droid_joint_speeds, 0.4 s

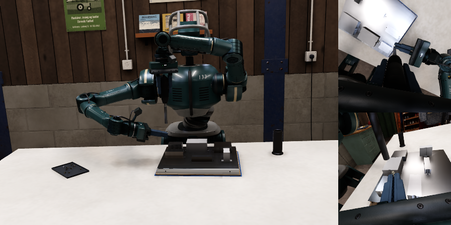R joints 74 62 -88 104 -22 60 -93, 385 -111 876, -25 93 -26, 97 26 0, 2. L joints 124 -5 -88 70 -58 100 -84, 380 -101 1062, 0 -1 -100, 30 -96 1, 33. Torso joints 258. Base. Camera 1792 35 1279, -97 -8 -21, -8 100 -5

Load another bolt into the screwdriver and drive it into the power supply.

[0.02, -0.01, 0.01, 0.00, 0.00, 0.02, 0.02, 1.00, 0.00, 0.00, 0.00, 0.00, 0.00, 0.00, 0.00, 0.86, 0.000, 0.000, 0.000, 0.000]
